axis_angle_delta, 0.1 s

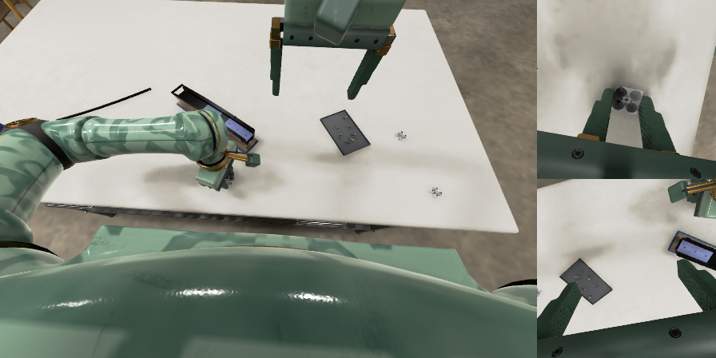R 408 -53 272, 0 0 -100, 0 100 0, 110. L 339 131 19, 0 0 -100, -96 27 0, 30. Base. Camera 167 4 482, 36 2 -93, 7 -100 0

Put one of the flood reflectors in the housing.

right position: 0.0 0.0 0.0
left position: -0.1 0.0 0.4; rotation: -0.32 -0.81 0.50 0.1; gripper: 2.6
